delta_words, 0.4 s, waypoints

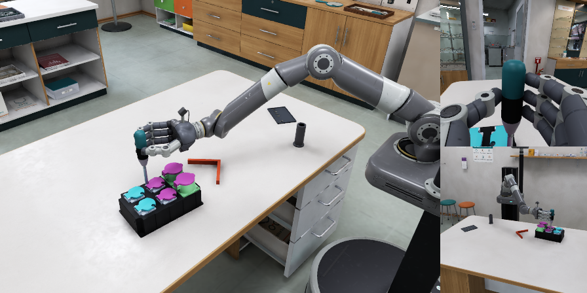R -235 678 975, -87 0 -50, -50 0 87, 30, tips 0 -29 175, 30 24 178, 0 24 178, -30 24 178. Base. Camera 915, 1 57 82, 100 -1 0

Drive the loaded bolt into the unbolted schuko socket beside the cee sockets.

R right 1 down 3 tipaway 0 close 14t500524491i500487496m500486495r500488497
